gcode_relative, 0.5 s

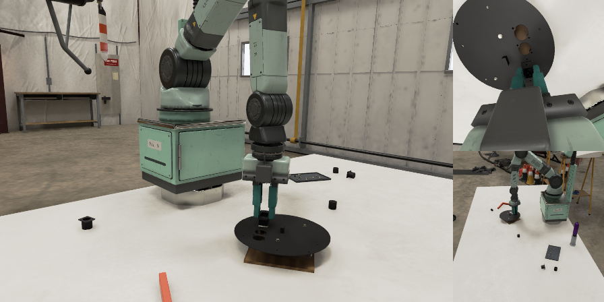R 349 -57 827, -1 1 -100, -83 -56 0, 21. Camera 806 -572 1091, -74 65 -19, 66 75 2

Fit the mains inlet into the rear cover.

G91 G1 X-0.6 Y-0.6 Z-4.2 A0.0 B0.0 C0.0 S0.3
